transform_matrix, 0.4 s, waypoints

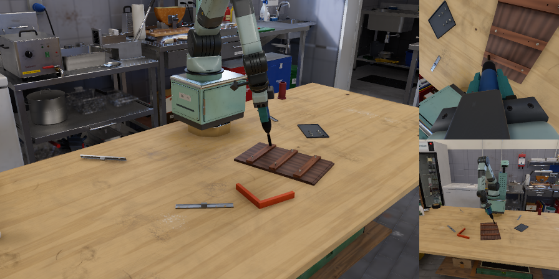R 336 -29 164, -8 38 -92, 63 -70 -35, 36. Camera 1220 -1066 647, -69 60 -40, 66 75 0
matrix: 0.775 0.626 -0.084 0.336 0.606 -0.699 0.380 -0.029 0.179 -0.346 -0.921 0.164; gripper: 0.036

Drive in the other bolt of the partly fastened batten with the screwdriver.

matrix: 0.774 0.627 -0.090 0.336 0.610 -0.698 0.375 -0.028 0.173 -0.345 -0.923 0.169; gripper: 0.026
